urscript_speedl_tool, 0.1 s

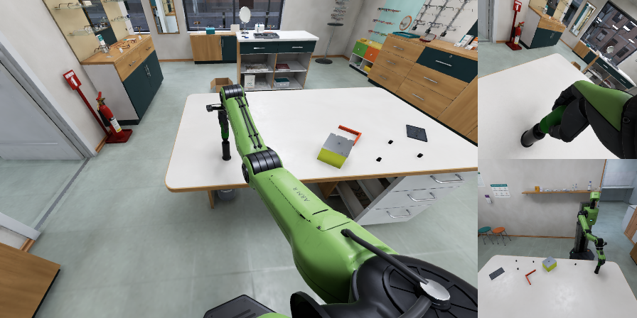R -65 456 658, 0 100 0, -27 0 96, 28, tips 14 25 124, 24 68 125, 6 69 125, -10 43 56. Base. Head -20 45. Camera 1406, 0 71 71, 100 0 0

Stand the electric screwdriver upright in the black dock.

speedl(in_tool([0.000, 0.000, 0.000, 0.00, 0.00, 0.00]), a=5)
rq_move(220)
set_thumb([0.000, 0.000, 0.000])
set_index([0.000, 0.000, 0.000])
set_middle([0.000, 0.000, 0.000])
set_ring([0.000, 0.000, 0.000])
set_base([0.000, 0.000, 0.00])
set_head([0.00, 0.00])
